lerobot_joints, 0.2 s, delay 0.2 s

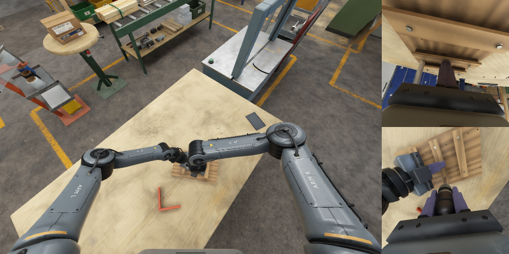R joints 73 13 -111 104 -69 -22 18, 318 -25 166, 0 1 -100, -30 -95 -1, 35. L joints 54 20 -112 73 -22 10 37, 373 -34 47, -13 -64 -75, 98 -19 0, 0. Torso joints 577. Base. Head 0 64. Camera 222 0 929, 44 0 -90, 0 -100 0
{"right_j1.pos": 72.6, "right_j2.pos": 12.8, "right_j3.pos": -110.8, "right_j4.pos": 104.0, "right_j5.pos": -69.3, "right_j6.pos": -22.2, "right_j7.pos": 17.6, "right_grip.pos": 38, "left_j1.pos": 54.3, "left_j2.pos": 19.7, "left_j3.pos": -111.6, "left_j4.pos": 72.7, "left_j5.pos": -22.4, "left_j6.pos": 10.3, "left_j7.pos": 37.0, "left_grip.pos": 0, "t1.pos": 577.1, "forward.pos": 0.0, "left.pos": 0.0, "turn_left.pos": 0.0, "pan.pos": 0.1, "tilt.pos": 64.1}

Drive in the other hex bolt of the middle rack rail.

{"right_j1.pos": 72.4, "right_j2.pos": 12.7, "right_j3.pos": -110.9, "right_j4.pos": 103.6, "right_j5.pos": -69.2, "right_j6.pos": -22.3, "right_j7.pos": 17.4, "right_grip.pos": 0, "left_j1.pos": 53.9, "left_j2.pos": 19.3, "left_j3.pos": -111.9, "left_j4.pos": 71.9, "left_j5.pos": -22.4, "left_j6.pos": 9.9, "left_j7.pos": 36.9, "left_grip.pos": 0, "t1.pos": 576.4, "forward.pos": -0.1, "left.pos": -0.1, "turn_left.pos": 0.0, "pan.pos": 0.2, "tilt.pos": 64.1}
